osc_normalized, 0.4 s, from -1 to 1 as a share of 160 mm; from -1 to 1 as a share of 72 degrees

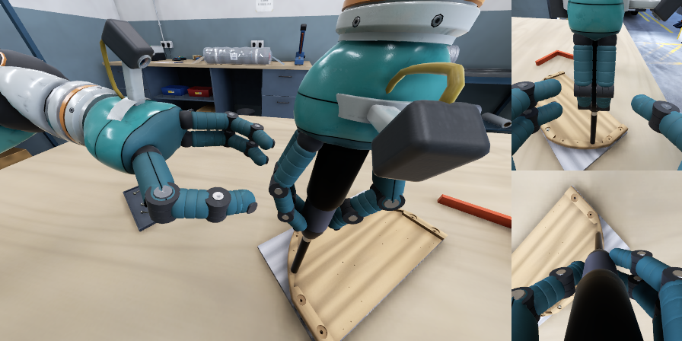R 325 -24 154, -2 5 -100, 0 100 5, 18, tips 0 -17 144, 12 19 146, -12 18 146. L 323 45 202, 0 -97 -25, -100 0 -1, 62, tips 0 40 139, 12 -39 140, -12 -39 140. Base. Head 12 36. Camera 194 18 298, 79 16 -59, 20 -98 0

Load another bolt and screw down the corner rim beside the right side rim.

[0.001, 0.001, -0.002, 0.000, 0.000, 0.000, 0.94, 0.000, -0.064, 0.050, 0.000, 0.051, 0.032, 0.000, 0.051, 0.031, 0.012, -0.207, -0.021, -0.082, 0.006, -0.001, 0.05, 0.000, -0.014, -0.010, 0.000, 0.000, 0.000, 0.000, 0.000, 0.000, 0.000, 0.000, 0.000, 0.000, 0.000]
